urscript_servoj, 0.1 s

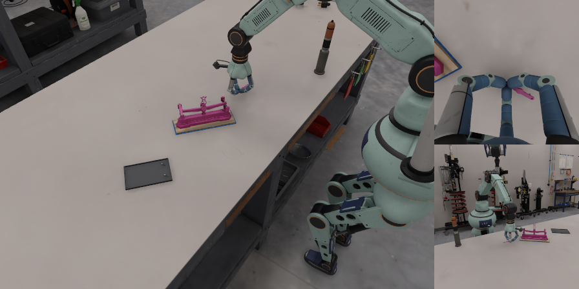R joints -5 48 81 -1 42 101, 560 55 25, 0 0 -100, -8 -100 0, 4, tips 0 -10 133, 9 5 132, -8 5 132. Torso joints 253. Base. Camera -11 951 836, 42 -55 -73, -80 -60 -1
servoj([-0.0923, 0.8403, 1.4152, -0.0205, 0.7308, 1.7611])
rq_move(248)
set_thumb([0.000, -0.010, 0.133])
set_index([0.009, 0.005, 0.132])
set_middle([-0.008, 0.005, 0.132])
set_torso([0.253])
set_base([0.000, 0.000, 0.0000])

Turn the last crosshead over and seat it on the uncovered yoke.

servoj([-0.0901, 0.8488, 1.4038, -0.0124, 0.7421, 1.7529])
rq_move(249)
set_thumb([0.000, -0.010, 0.132])
set_index([0.008, 0.005, 0.132])
